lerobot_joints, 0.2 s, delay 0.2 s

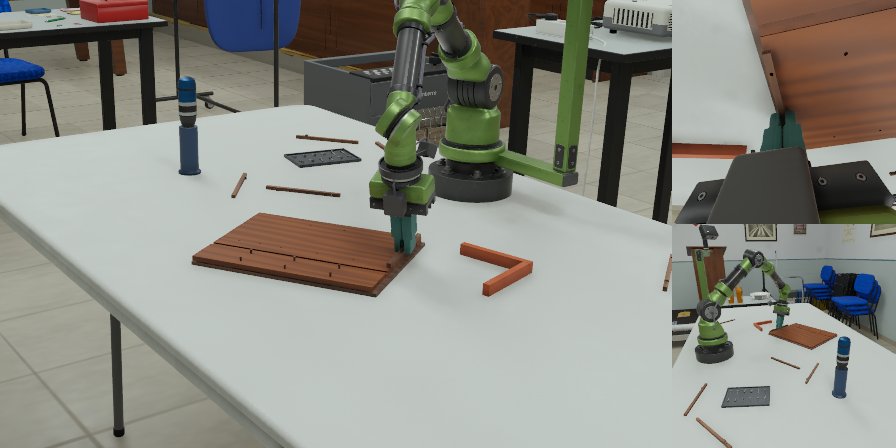R joints -20 44 19 89 -35 75 -11, 360 232 32, -21 -12 -97, 53 -85 -1, 6. Camera 1341 1396 598, -55 -76 -33, -81 58 2
{"j1.pos": -19.6, "j2.pos": 43.8, "j3.pos": 18.9, "j4.pos": 88.8, "j5.pos": -34.5, "j6.pos": 75.1, "j7.pos": -10.6, "grip.pos": 6}

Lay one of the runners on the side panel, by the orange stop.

{"j1.pos": -19.6, "j2.pos": 44.5, "j3.pos": 18.7, "j4.pos": 88.3, "j5.pos": -34.8, "j6.pos": 75.2, "j7.pos": -11.2, "grip.pos": 0}
